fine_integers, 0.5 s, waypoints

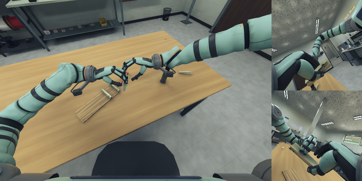R 430 30 277, -31 66 -69, 24 76 61, 36, tips 12 15 105, 18 63 106, 3 64 105. L 385 51 281, -15 -75 -64, -26 65 -71, 10, tips 13 -27 105, 18 -50 106, 4 -51 105. Base. Head 0 48. Camera 143 1 584, 56 0 -83, 0 -100 0
42992,3039,27749,-1726,-25771,-9675,3618,1220,1463,10478,1758,6308,10567,291,6374,10543,38528,5060,28076,2585,-26235,11853,1049,1263,-2740,10458,1789,-4964,10580,389,-5135,10493,0,0,0,6,8377

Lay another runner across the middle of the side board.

43986,983,29877,-1723,-25761,-9671,3605,1234,1436,10479,1754,6232,10563,294,6382,10539,38510,5039,28089,2586,-26239,11847,0,1370,-3974,10074,1721,-4054,10274,319,-4820,10346,1,0,1,19,8377
